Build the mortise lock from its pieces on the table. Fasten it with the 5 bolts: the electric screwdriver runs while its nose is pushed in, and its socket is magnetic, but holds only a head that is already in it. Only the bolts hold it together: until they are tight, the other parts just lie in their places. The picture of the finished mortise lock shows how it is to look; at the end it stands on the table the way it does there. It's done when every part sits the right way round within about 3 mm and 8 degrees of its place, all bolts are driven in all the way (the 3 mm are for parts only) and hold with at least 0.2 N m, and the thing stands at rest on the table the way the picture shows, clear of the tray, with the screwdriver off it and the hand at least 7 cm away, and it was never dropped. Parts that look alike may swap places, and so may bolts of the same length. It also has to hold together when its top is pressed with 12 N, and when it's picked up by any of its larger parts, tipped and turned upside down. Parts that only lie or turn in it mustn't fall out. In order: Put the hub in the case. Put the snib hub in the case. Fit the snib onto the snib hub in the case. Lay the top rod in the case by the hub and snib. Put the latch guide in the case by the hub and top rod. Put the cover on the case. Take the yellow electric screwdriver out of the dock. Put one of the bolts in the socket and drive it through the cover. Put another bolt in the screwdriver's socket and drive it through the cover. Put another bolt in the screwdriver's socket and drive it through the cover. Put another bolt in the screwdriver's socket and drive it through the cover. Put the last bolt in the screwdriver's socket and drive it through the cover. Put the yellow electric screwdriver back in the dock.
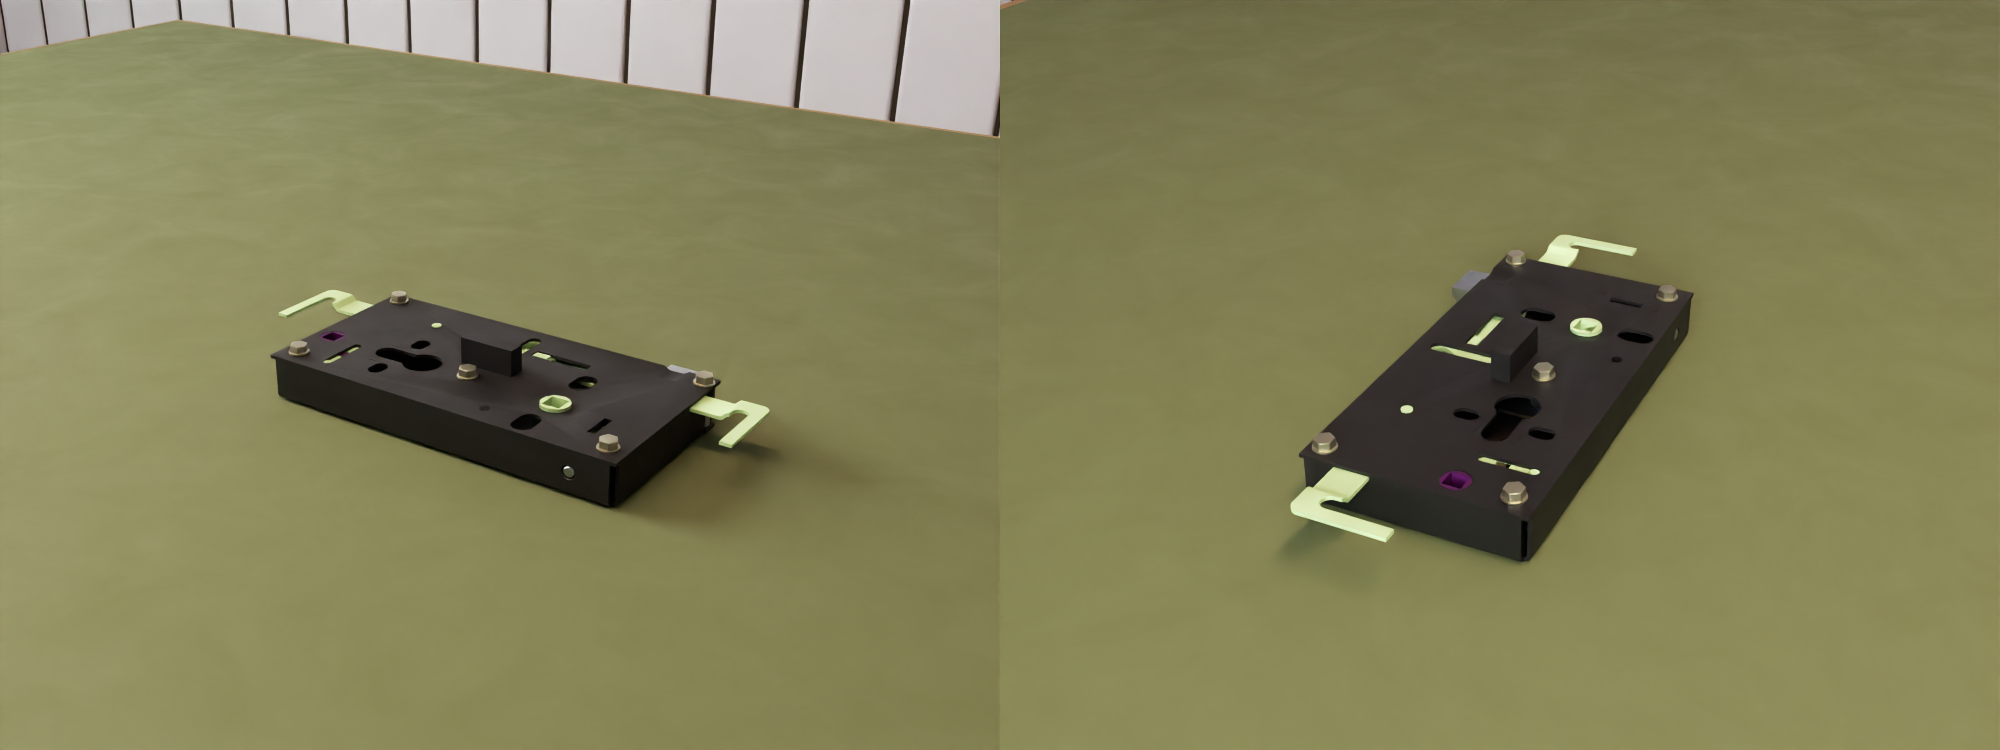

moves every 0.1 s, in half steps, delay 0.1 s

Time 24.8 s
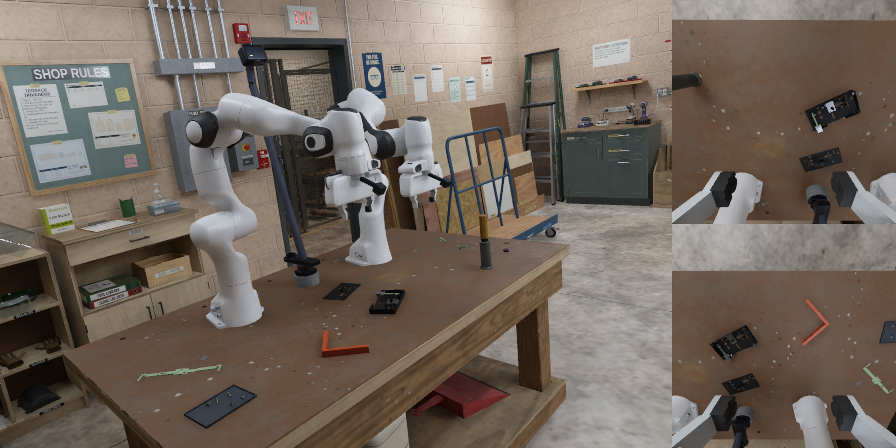C512 R506569586500600500428500431080e404497647 L566583661500600500428500431080e518497766

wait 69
L505500507
L510498515
L521496529500498500500
L534494545500496500500
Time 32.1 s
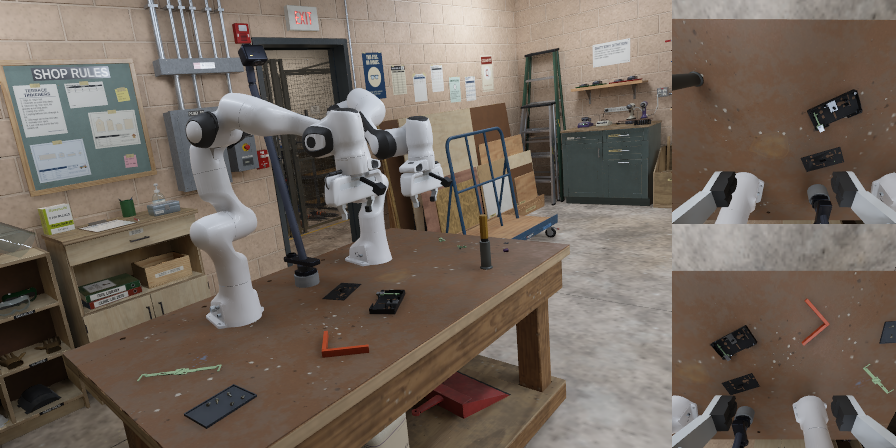C512 R506569586500600500428500431080e404497647 L568582665500600500428500431080e516497768

L548494564500494500500
L557492577500492500460
L561494587500492500460
L560498590500492500460
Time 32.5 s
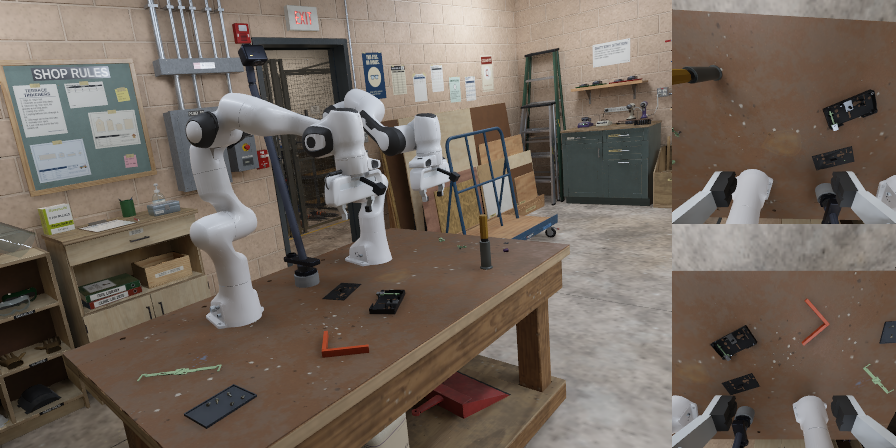C512 R506569586500600500428500431080e404497647 L579581680500600499432499427068e511497774

L557502595502492499463
L553504597502492499500
L551508596502492499500
L547512599503492500500
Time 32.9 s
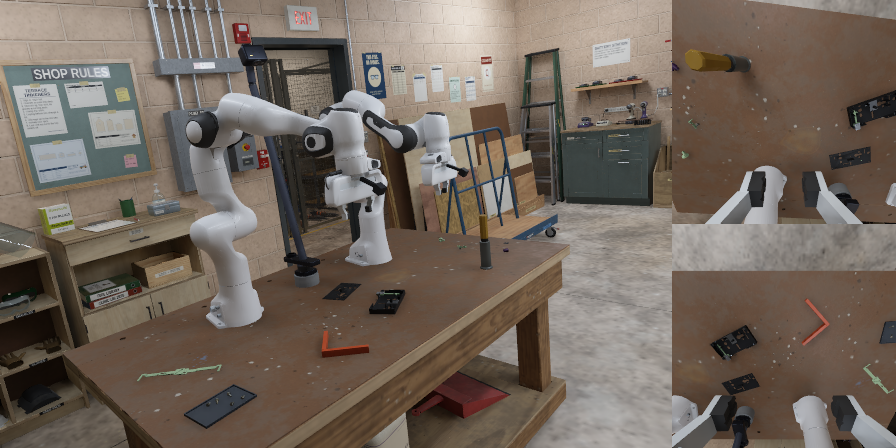C512 R506569586500600500428500431080e404497647 L591582701500600499436499423031e506499779

L543516599503492500500
L541520601500490500500e477506506
L537524601500492500500
L535526602502492499500
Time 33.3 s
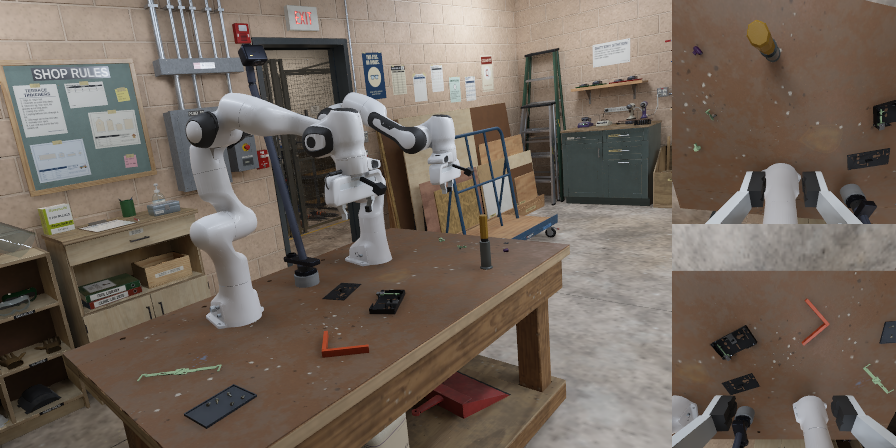C512 R506569586500600500428500431080e404497647 L600586722499600499440499420031e502500781

L531530600502492499500
L527534601502492499500
L522538602502492499500
L520542601502492499500
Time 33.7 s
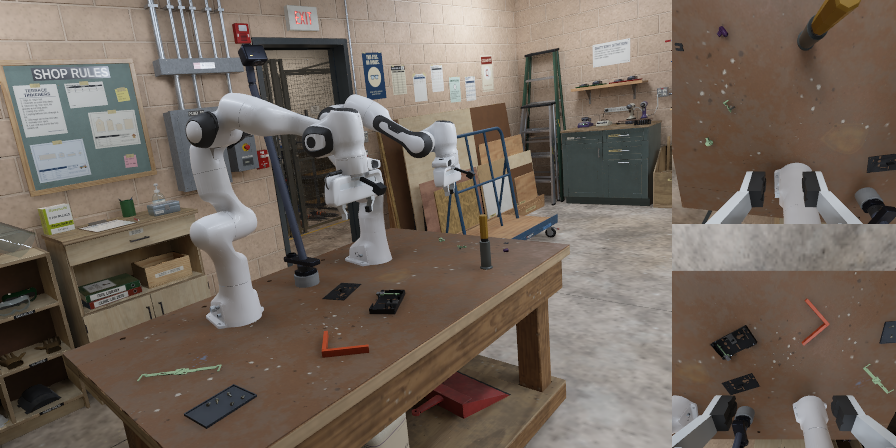C512 R506569586500600500428500431080e404497647 L606593744499600499445499416031e500500782

L515546602502492499500
L514548603502492499500
L511550600502492499500
L507554597502492499500
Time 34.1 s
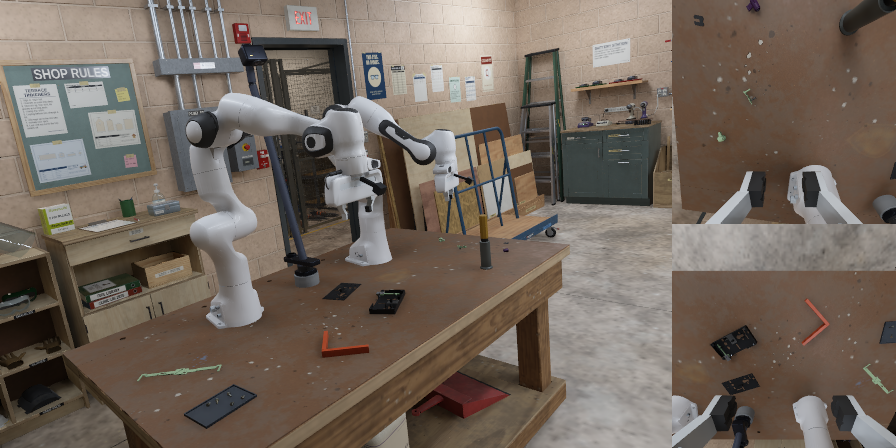C512 R506569586500600500428500431080e404497647 L609603765500600499450499414031e503499781

L503554598502492499500
L501556599503492500500
L500558598502492499500
L496560596502492499500
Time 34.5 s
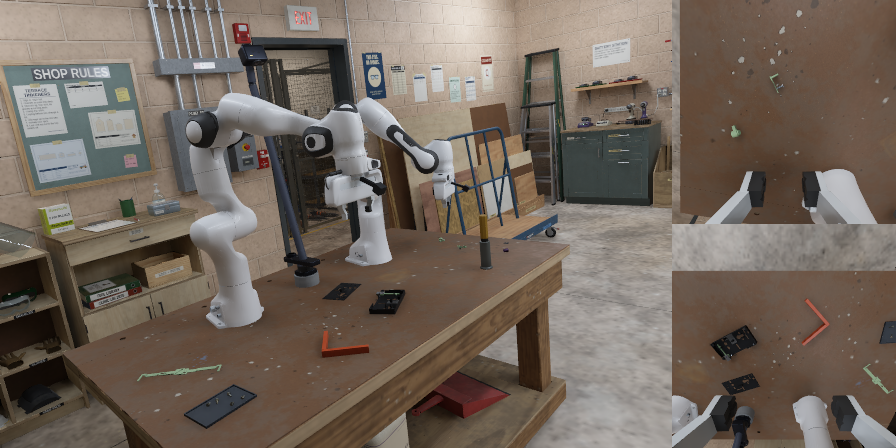C512 R506569586500600500428500431080e404497647 L609615786500600499455499411031e512497781

L492560593502492499500
L491562592502494499500
L490562587502494499500
L488562584503494500500
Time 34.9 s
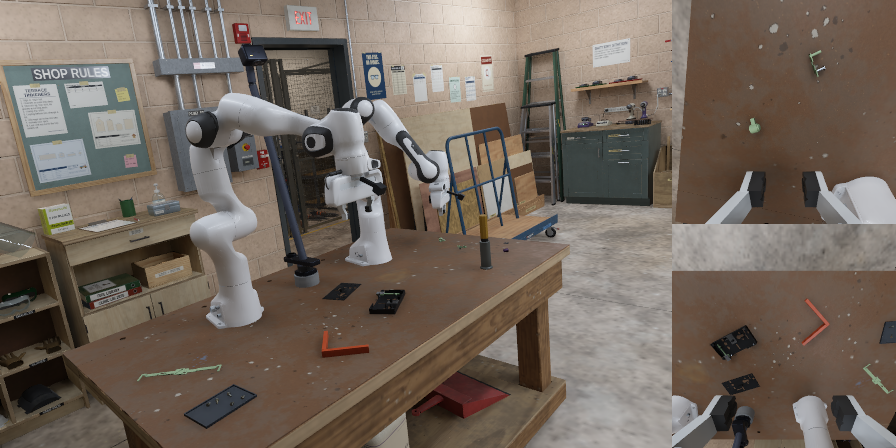C512 R506569586500600500428500431080e404497647 L607626803500600498458498409031e523497783

L490560573503494500500
L493560559
L496552539503496498500
L499542523
